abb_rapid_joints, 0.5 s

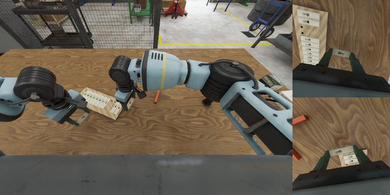R joints 113 0 -91 82 83 -87 16, 469 84 824, 0 1 -100, -92 39 0, 72. L joints 104 68 -78 134 -97 92 -50, 378 283 851, 0 0 -100, -90 43 0, 53. Torso joints 358. Base. Head 0 55. Camera 203 0 1248, 57 0 -82, 0 -100 0
T_ROB_R: MoveAbsJ [113.2,-0.4,-91.0,82.4,82.9,-87.4,15.7], vmax, fine, tool0;
T_ROB_R: g_MoveTo 71.6;
T_ROB_L: MoveAbsJ [104.2,68.0,-78.1,133.7,-96.7,91.8,-50.1], vmax, fine, tool0;
T_ROB_L: g_MoveTo 53.0;
Set_torso [358.5];
Set_base [0.0,0.0,0.0];
Set_head [-0.1,54.9];

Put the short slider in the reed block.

T_ROB_R: MoveAbsJ [113.2,-0.4,-91.0,82.6,82.9,-87.5,15.8], vmax, fine, tool0;
T_ROB_R: g_MoveTo 67.7;
T_ROB_L: MoveAbsJ [104.3,68.0,-78.1,133.9,-96.7,91.9,-50.1], vmax, fine, tool0;
T_ROB_L: g_MoveTo 49.2;
Set_base [9.5,73.6,0.0];
